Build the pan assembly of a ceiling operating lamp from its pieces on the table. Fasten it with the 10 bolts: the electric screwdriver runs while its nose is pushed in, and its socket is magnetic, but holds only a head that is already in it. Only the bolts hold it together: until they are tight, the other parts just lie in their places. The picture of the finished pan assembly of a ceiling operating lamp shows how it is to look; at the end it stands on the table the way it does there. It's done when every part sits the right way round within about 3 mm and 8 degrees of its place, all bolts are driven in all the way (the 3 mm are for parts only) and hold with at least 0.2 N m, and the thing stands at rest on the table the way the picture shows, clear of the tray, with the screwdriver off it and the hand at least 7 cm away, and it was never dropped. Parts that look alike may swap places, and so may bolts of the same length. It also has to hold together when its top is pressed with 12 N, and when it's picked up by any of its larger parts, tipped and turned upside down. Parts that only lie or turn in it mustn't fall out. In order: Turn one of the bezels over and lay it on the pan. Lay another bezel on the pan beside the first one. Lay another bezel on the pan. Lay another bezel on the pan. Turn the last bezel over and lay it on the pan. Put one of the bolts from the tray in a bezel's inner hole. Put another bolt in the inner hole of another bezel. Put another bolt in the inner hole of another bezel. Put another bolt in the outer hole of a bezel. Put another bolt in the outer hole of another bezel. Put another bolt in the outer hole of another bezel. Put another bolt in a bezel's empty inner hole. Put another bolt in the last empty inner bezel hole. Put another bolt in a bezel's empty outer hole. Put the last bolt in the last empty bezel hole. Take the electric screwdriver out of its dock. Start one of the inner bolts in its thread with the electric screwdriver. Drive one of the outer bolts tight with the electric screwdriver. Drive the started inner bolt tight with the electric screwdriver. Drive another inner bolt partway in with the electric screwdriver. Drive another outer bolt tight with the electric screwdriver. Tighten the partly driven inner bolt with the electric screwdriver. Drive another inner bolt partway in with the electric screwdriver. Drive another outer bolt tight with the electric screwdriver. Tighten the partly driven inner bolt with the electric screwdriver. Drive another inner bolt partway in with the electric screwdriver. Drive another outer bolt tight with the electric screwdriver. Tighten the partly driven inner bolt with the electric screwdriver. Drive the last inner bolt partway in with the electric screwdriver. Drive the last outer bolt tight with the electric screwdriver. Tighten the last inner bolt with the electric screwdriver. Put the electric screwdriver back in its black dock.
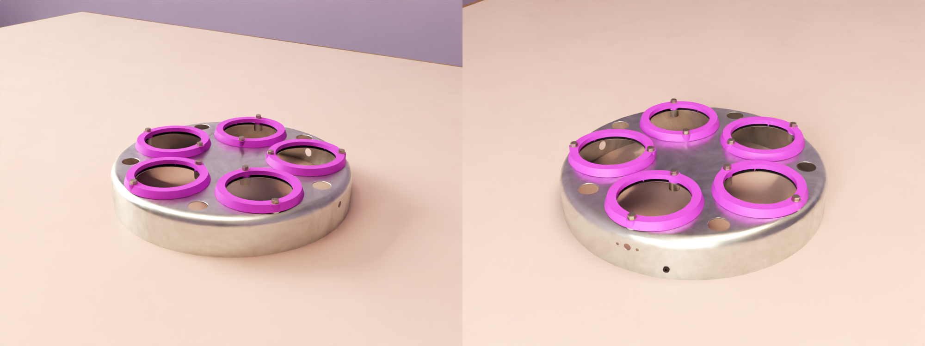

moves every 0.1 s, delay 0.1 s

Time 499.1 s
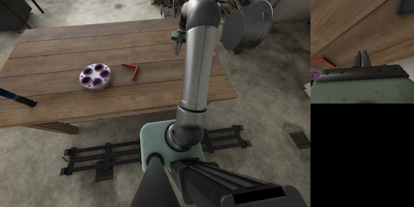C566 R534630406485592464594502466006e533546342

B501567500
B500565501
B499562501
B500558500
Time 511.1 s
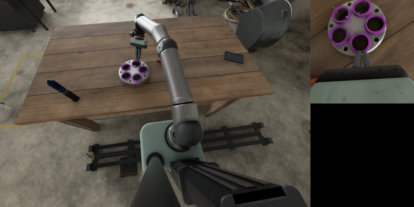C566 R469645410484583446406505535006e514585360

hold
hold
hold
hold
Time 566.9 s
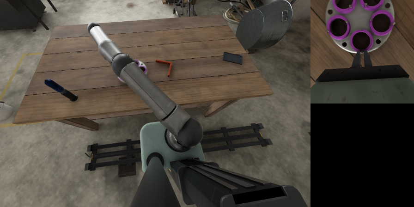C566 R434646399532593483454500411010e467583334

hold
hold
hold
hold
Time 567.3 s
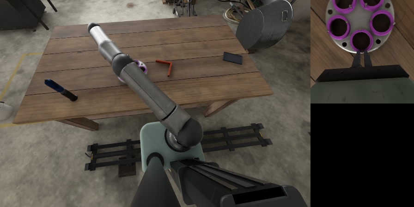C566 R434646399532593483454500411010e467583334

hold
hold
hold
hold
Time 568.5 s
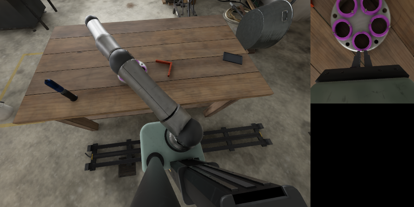C566 R434636400527595487454501411010e468574331

R500489499504500506500
R500496500502500504500
hold
hold
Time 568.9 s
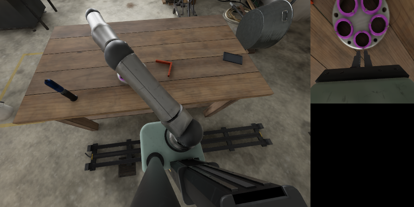C566 R435631400516598492454500411010e470562325

hold
hold
hold
B500504500
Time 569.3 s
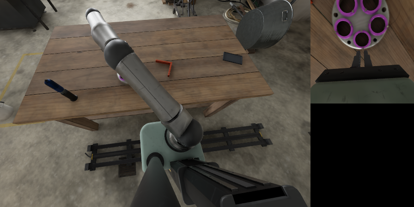C566 R435631400516598492454501411010e470562325

B500517500
B500531500
B500540500
B500538500
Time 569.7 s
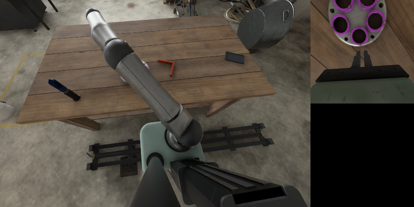C566 R434631400516598492454500411010e470562325

B500526500
hold
hold
hold
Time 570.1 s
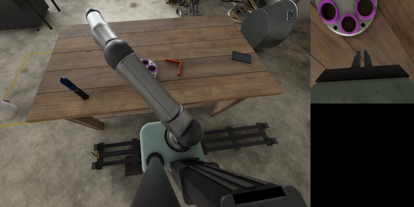C566 R435631400517598492454501411010e471562325

hold
hold
hold
hold
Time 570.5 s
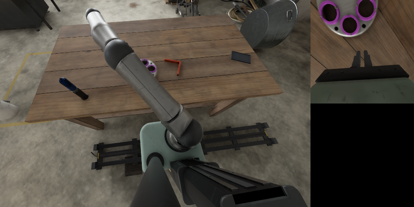C566 R435631400516598492454501411010e470562325

hold
hold
hold
hold
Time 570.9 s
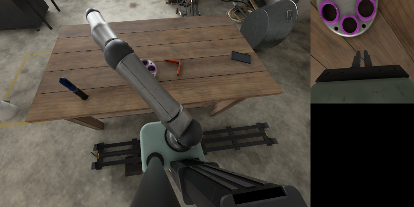C566 R435631400516598492454501411010e470562325

hold
hold
R500500500500500500505
R498498498500498500500
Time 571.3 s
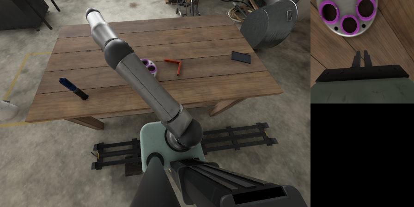C566 R435631400516598492454501411012e470562325

R495495495500494501503
R488490487501486501500
R482484479501478502509
R476479472501471503500
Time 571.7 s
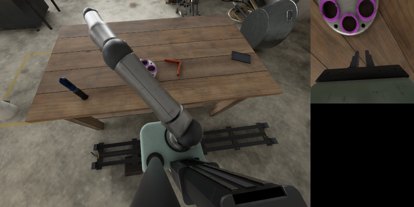C566 R430627396516599495468501405027e470557320

R472476471500467503509
R469476469500466503500
R469477469500466503509
R471477468499466503500
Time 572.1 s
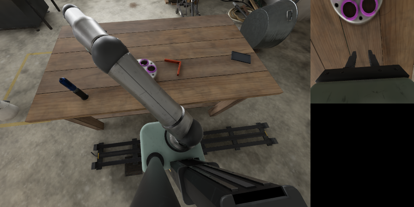C566 R417617382512599503518501402045e470549309

R472478468498466503508
R473477468498466503500
R473476468498466502509
R473476469498466502500
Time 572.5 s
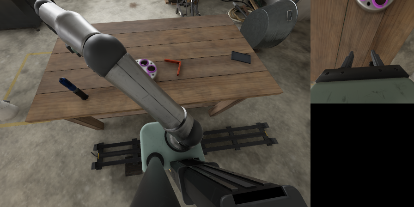C566 R405608369506600505560501420053e471545305

R472479470498467502504
R472483470497469502500
R472489469497471501500
R473495469498475501500
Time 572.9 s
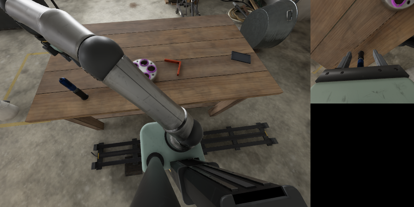C566 R392599354501600504591501459066e469545302

R473500468498478501500
R475502472498480500500
R479502478498484500500
R486501486499490500500
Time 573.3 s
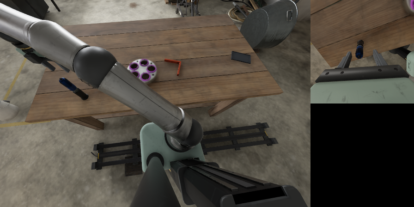C566 R381598339499600501600501494066e463550299

R493501491499494500500
R497501496
R499500499
hold
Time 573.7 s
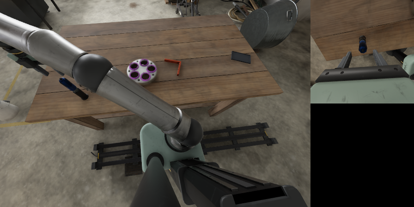C566 R377598335499600499600501505066e460554299

hold
hold
hold
hold
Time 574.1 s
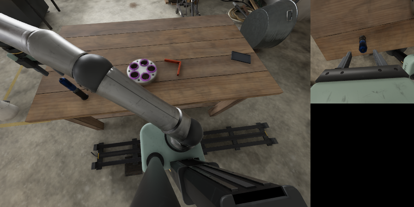C566 R377598334499600499600501504066e460554299

hold
hold
hold
hold
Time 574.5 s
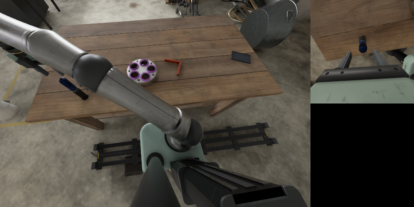C566 R377598334499600499600501504066e460554299

R500502500500501500500
R500505499500504500500
R500509498500507500500
R501513498500510500500
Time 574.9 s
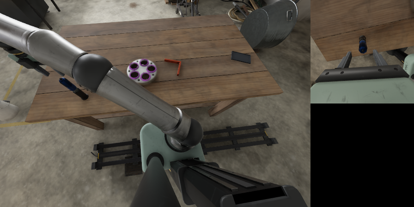C566 R377600334499600499600501500066e461553298

R501516500500511500500
R500519500500511500495
R501523500500509500500
R501526500500506500493
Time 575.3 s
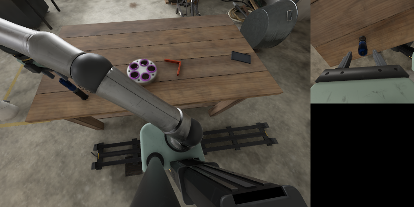C566 R377606334499600499599501486061e461552297

R500529500
R500529500
R500523500
R500516500
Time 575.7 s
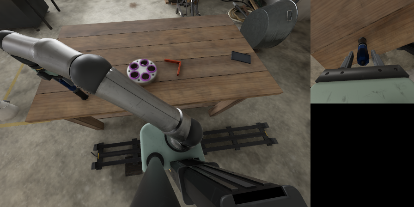C566 R377619335499600499598500480054e461552297

R500509500
R501504500500500500503
hold
R500500500500500500495
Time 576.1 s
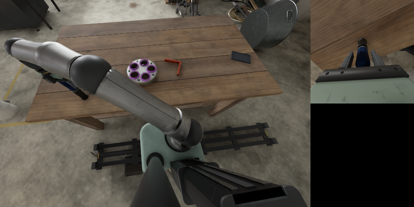C566 R377623335499600499598500481057e460552297

hold
hold
hold
hold
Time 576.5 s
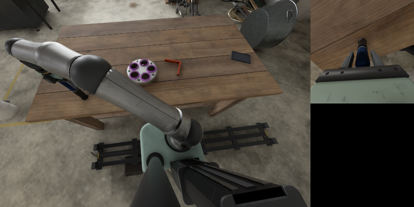C566 R377623335499600499598501481052e460552297

hold
hold
hold
hold
